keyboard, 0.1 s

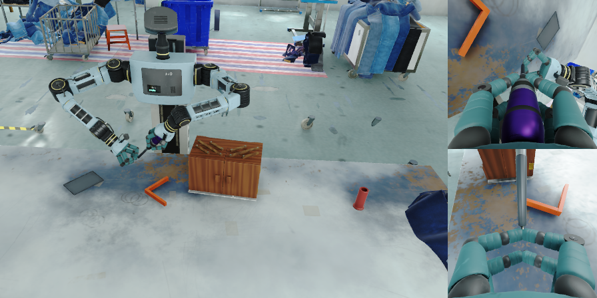R -361 998 1348, 74 64 -20, -27 0 -96, 0, tips 19 -4 108, 19 5 108, -19 5 108, -19 -5 108. L -277 880 1328, -61 77 19, -79 -62 -4, 7, tips 18 12 129, 19 -12 130, -19 -5 128, -19 4 128. Base. Camera 1832, 3 56 83, 100 -5 0

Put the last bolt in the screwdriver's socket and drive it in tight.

R> w1 L> x7
